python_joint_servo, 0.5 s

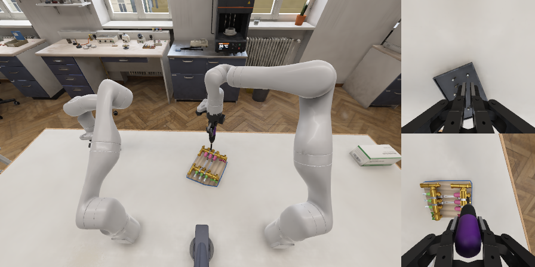R joints 12 37 -38 77 23 73 15, 495 -47 228, 0 0 -100, 91 -41 0, 35. L joints -2 61 62 86 -56 68 -112, 514 626 55, 0 0 -100, -10 100 0, 7. Camera -81 2 826, 68 2 -73, 3 -100 0
right.servo_j([0.202, 0.651, -0.671, 1.342, 0.400, 1.283, 0.259])
right.gripper.move(0.035)
left.servo_j([-0.029, 1.061, 1.086, 1.507, -0.984, 1.190, -1.949])
left.gripper.move(0.007)

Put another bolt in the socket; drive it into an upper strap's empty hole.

right.gripper.move(0.000)
left.gripper.move(0.008)
